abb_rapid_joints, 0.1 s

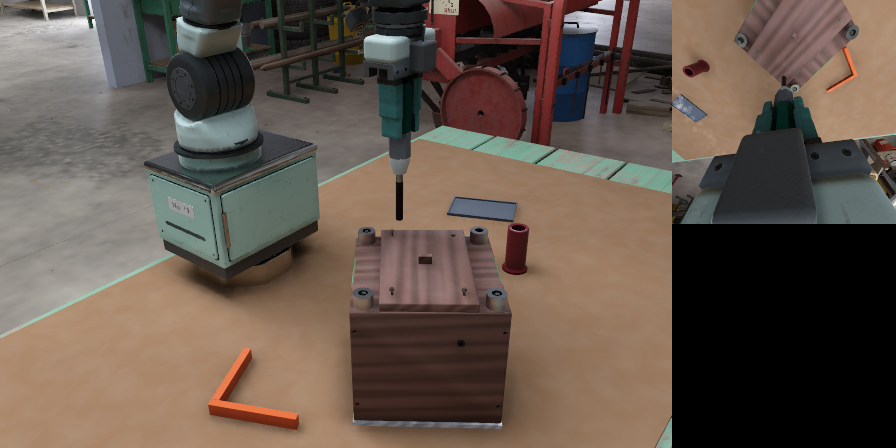R joints 2 11 3 110 -1 59 1, 407 -28 372, 1 0 -100, 0 -100 0, 29. Camera 890 -694 634, -61 66 -45, 75 66 -4
MoveAbsJ [1.9,11.5,2.6,109.7,-0.6,58.6,0.9], vmax, fine, tool0;
g_MoveTo 29.0;

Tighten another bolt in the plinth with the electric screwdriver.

MoveAbsJ [2.2,11.1,2.4,110.6,-0.6,58.2,1.2], vmax, fine, tool0;
g_MoveTo 0.1;
